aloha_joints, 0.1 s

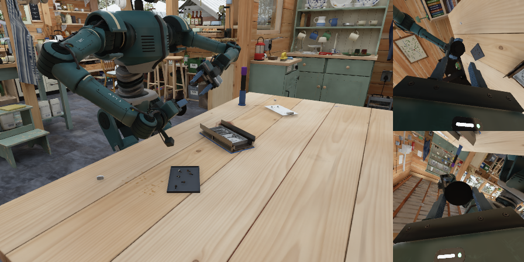R joints 70 64 -107 87 1 75 13, 379 -197 178, -18 98 -1, -75 -14 -65, 62. L joints 69 42 -87 117 -73 24 -160, 372 -54 226, 0 -93 -37, 50 32 -81, 50. Torso joints 400. Base. Camera 933 -906 436, -52 78 -36, 83 55 0
[1.197, 0.739, -1.524, 2.044, -1.269, 0.415, -2.788, 0.45, 1.213, 1.111, -1.863, 1.523, 0.013, 1.317, 0.232, 0.57, 0.400, 0.000, 0.000, 0.000]

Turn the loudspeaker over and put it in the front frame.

[1.206, 0.741, -1.523, 2.048, -1.269, 0.418, -2.778, 0.45, 1.148, 1.054, -1.866, 1.612, 0.237, 1.247, 0.157, 0.48, 0.396, 0.000, 0.000, 0.000]
